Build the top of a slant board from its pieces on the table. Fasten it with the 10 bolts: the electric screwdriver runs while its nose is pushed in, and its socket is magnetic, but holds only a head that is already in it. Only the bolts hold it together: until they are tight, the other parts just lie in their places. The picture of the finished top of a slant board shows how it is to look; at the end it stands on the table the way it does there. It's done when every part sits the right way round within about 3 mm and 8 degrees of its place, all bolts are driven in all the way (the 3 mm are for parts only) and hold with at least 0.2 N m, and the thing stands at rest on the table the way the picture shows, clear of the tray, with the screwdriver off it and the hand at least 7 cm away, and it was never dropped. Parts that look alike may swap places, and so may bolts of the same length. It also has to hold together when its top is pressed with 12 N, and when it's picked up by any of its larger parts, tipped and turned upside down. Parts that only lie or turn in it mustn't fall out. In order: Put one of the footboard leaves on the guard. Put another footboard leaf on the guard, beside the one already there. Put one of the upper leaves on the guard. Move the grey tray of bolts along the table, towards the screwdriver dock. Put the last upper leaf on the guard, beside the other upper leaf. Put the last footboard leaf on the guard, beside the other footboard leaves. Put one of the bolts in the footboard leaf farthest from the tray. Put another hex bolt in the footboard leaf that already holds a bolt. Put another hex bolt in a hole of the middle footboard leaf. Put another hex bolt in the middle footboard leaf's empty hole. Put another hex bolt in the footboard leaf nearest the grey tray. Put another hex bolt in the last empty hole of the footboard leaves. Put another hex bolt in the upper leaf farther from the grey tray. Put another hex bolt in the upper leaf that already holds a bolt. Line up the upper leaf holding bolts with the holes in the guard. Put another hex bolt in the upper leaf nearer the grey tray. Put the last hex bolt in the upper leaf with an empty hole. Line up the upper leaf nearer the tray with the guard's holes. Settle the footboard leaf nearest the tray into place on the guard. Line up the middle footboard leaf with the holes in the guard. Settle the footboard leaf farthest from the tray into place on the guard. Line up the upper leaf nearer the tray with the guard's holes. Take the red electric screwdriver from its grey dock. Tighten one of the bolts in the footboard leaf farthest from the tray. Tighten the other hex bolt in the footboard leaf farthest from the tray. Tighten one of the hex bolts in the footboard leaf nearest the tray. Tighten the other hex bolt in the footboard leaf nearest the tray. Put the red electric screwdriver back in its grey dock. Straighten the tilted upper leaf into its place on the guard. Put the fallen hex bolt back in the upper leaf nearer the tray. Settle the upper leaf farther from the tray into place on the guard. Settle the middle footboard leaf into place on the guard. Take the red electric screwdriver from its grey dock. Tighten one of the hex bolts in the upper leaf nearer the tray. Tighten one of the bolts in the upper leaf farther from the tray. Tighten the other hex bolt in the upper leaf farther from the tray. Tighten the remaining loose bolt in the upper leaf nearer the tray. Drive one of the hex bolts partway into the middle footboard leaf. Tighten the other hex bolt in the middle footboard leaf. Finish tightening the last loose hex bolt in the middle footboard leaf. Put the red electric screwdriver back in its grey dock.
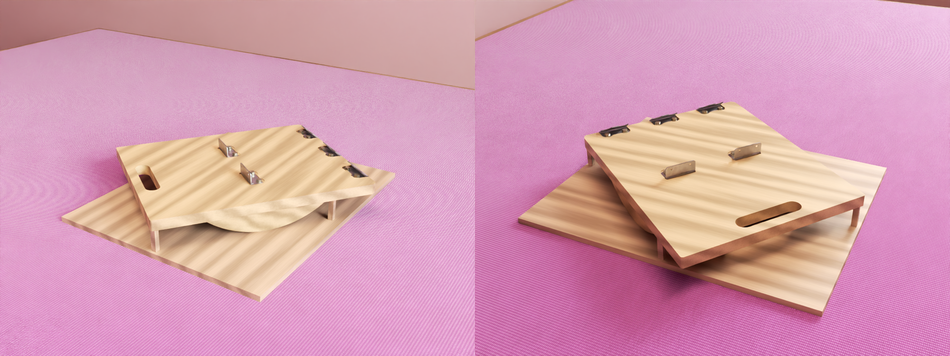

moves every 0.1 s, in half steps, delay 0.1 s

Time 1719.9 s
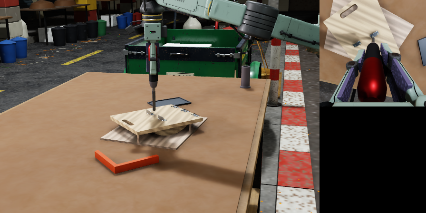C516 R490571606500600499497501600029e564529558

hold
hold
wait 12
R499500501
R499502501
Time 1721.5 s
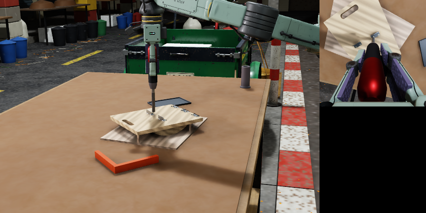C516 R490571606499600499497501600029e564530558

R499504501
hold
R500502500
hold
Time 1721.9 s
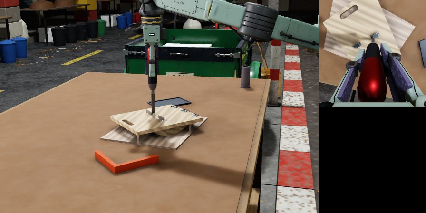C516 R490572606499600499497501600029e564530558

hold
hold
hold
hold
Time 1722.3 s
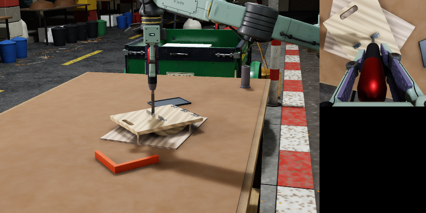C516 R490572606499600499497501600029e564530558

hold
hold
hold
hold
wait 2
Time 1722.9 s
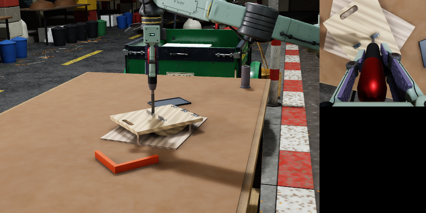C516 R490572606499600499497501600029e564530558

hold
R501500501
R503500500
hold
R504500499
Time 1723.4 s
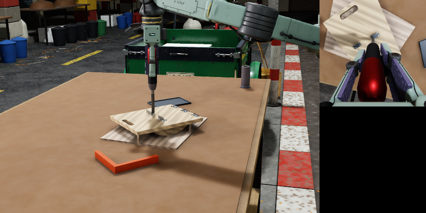C516 R490572606499600499497501600029e564530558

hold
R503502500
R503502500
R504502499
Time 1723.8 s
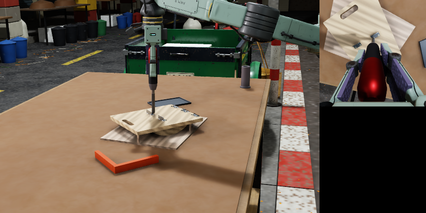C516 R490572606498600499497501600029e565530557

R504500499
R504500499
hold
R501498501
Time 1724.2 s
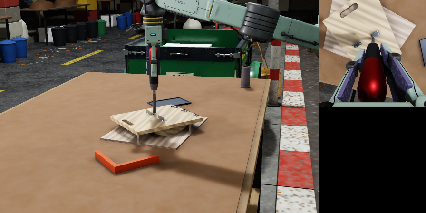C516 R491572606499600499497501600029e565530557

hold
hold
hold
hold
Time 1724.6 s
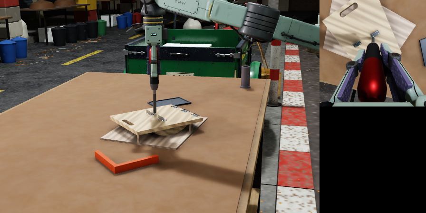C516 R491572606499600499497501600029e565530557

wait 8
R500496500
R499494499
R499492499
R500490500
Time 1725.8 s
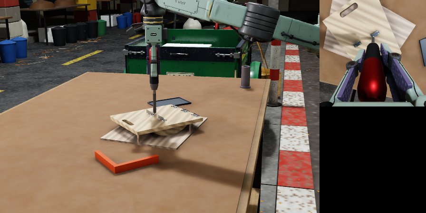C516 R491572606499600499497501600029e565530557

R501490501
hold
R500496500
hold
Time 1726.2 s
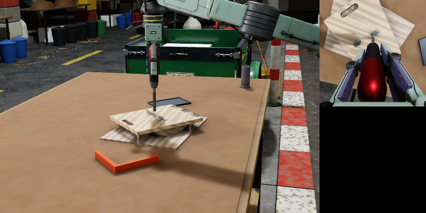C516 R491570606499600499496501600029e565529557

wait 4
R503496500
R516490502
R524484505
R517486503
hold
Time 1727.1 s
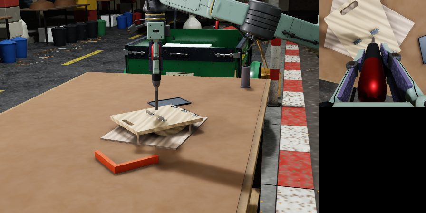C516 R494569606499600499497501600029e566528556

hold
hold
hold
hold
hold
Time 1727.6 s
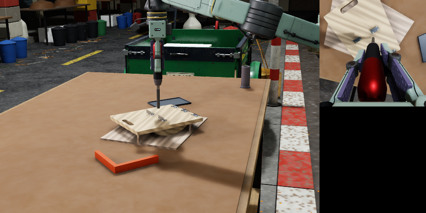C516 R494568606499600499497501600029e566528556

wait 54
R494502500
R484508498
R479512498
R479510498
R486506500
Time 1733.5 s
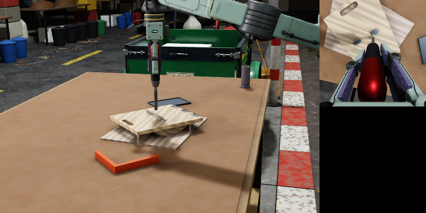C516 R492570606500600499497501600029e565529557

hold
R500498500
hold
hold
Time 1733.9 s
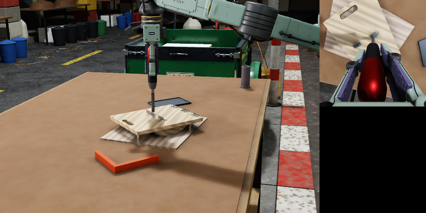C516 R490571606499600499497501600029e564529558

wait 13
R500498497
hold
hold
hold
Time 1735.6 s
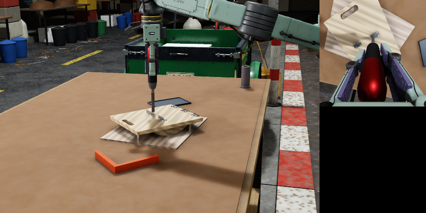C516 R490571606499600499497501600029e564529558

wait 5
R501500501
R501502501
R500504500
R500504500
R500502500
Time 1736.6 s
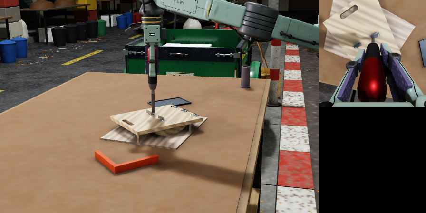C516 R490572606499600499497501600029e564530558

R501500499
R501502499
R500502500
hold
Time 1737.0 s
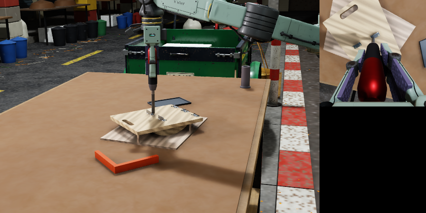C516 R490572606499600499496501600029e564530558

hold
hold
hold
hold
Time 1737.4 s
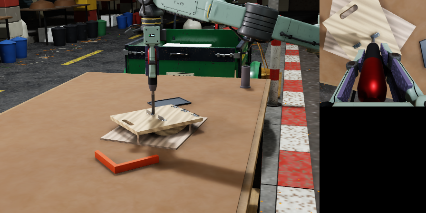C516 R490573606499600499497501600029e564530558

hold
hold
hold
hold
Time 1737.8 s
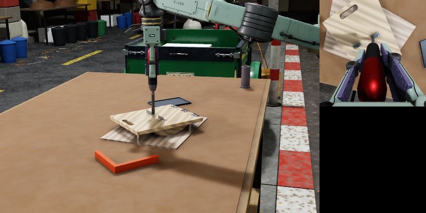C516 R490573606499600499497501600029e564530558

hold
hold
R500498500
R500500500
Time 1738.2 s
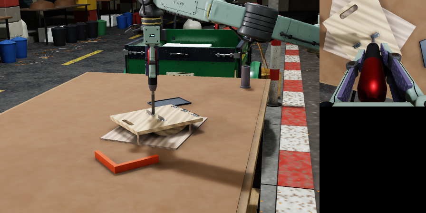C516 R490573606499600499497501600029e564530558

R500502500
R500504500
R500506500
R500508500
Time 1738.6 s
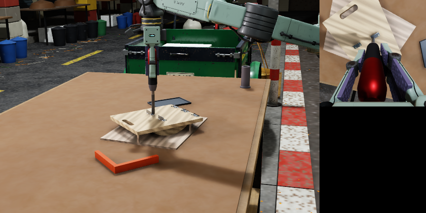C516 R490573606499600499497501600029e564530558

R500510500
hold
R499508499
hold
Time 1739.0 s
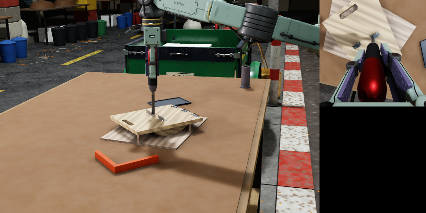C516 R490573606499600499497501600029e564530558

R500508500
hold
hold
hold
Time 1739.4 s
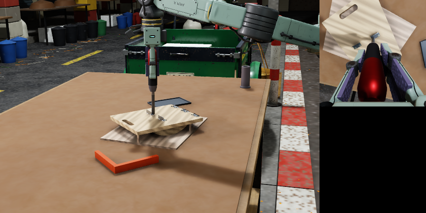C516 R490573606499600499497501600029e564531558

hold
hold
hold
hold
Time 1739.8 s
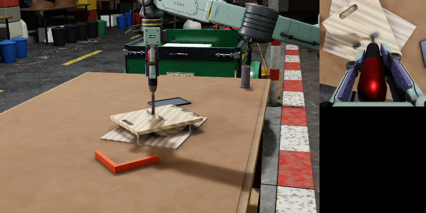C516 R490574606499600499496501600029e564531558

hold
R500508500
hold
R500510500
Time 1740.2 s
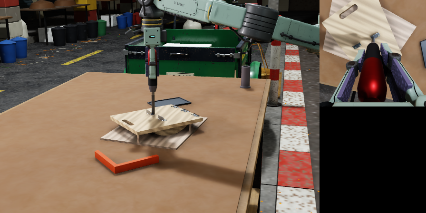C516 R490574606499600499497501600029e564531558

hold
R501510499
R500510497
R500512497
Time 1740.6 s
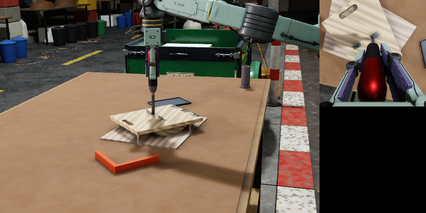C516 R490574606499600499497501600029e564531557

hold
hold
R499510499
R499512499
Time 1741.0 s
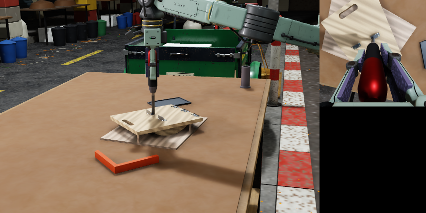C516 R490574606499600500495500600029e565531557

hold
hold
R500512500
hold
